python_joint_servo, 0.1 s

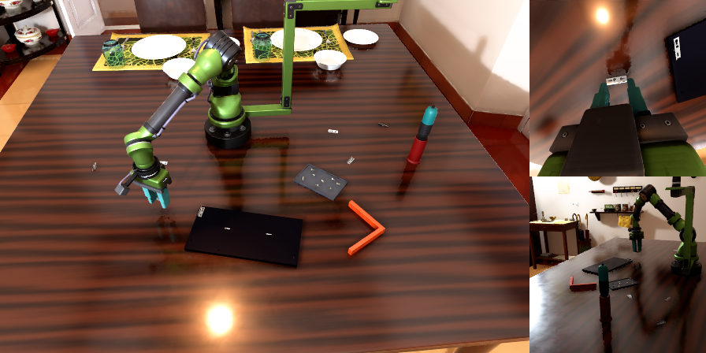R joints -8 42 -51 103 19 68 132, 360 -203 55, -5 3 -100, 49 87 0, 35. Camera 1111 41 865, -71 6 -70, 9 100 0
arm.servo_j([-0.143, 0.736, -0.886, 1.793, 0.336, 1.180, 2.307])
arm.gripper.move(0.035)

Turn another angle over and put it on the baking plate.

arm.servo_j([-0.164, 0.710, -0.844, 1.797, 0.313, 1.133, 2.201])
arm.gripper.move(0.022)
